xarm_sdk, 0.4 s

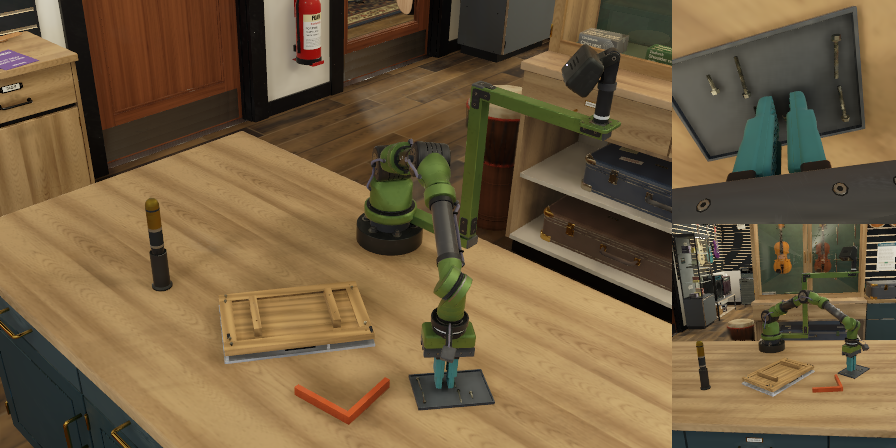R 346 453 22, 0 0 -100, 74 -68 0, 12. Camera 1329 1145 1051, -61 -61 -50, -71 70 0
arm.set_servo_cartesian([346.0, 453.2, 21.8, 179.9, -0.2, 47.5])
arm.set_gripper_position(109)

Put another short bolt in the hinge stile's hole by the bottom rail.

arm.set_servo_cartesian([346.0, 453.2, 15.5, 180.0, -0.2, 47.5])
arm.set_gripper_position(0)
